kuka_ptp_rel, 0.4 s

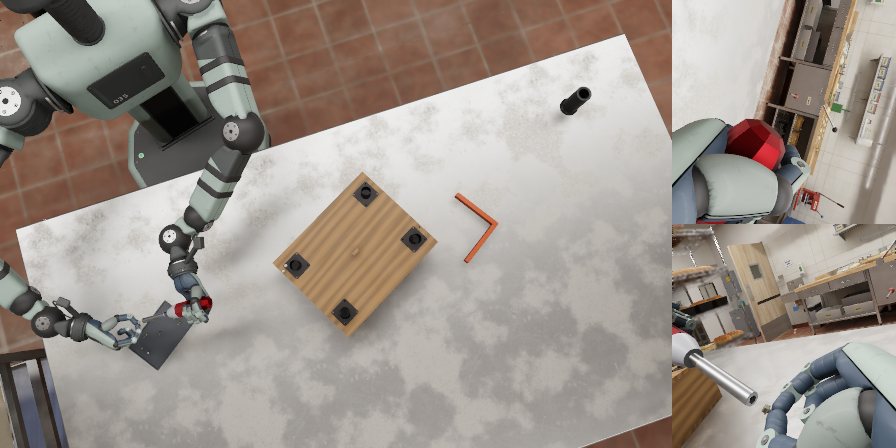R joints 84 70 59 83 -30 -32 -20, 557 -287 146, 10 96 -28, 99 -6 15, 0, tips 15 34 90, 16 45 92, 6 37 56, -8 35 50. L joints 86 -8 61 68 -29 64 68, 640 -161 262, 64 -43 63, -74 -15 65, 0, tips 31 -55 85, 16 -29 61, 4 -28 60, -7 -25 56. Torso joints 671. Base. Camera 778 109 1418, -13 8 -99, 55 84 0

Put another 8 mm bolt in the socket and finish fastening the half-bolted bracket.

R: PTP_REL {A1 0.74, A2 0.08, A3 -0.01, A4 1.61, A5 0.33, A6 1.81, A7 -0.55}
L: PTP_REL {A1 -0.02, A2 -0.02, A3 0.01, A4 -0.05, A5 0.03, A6 -0.03, A7 0.01}
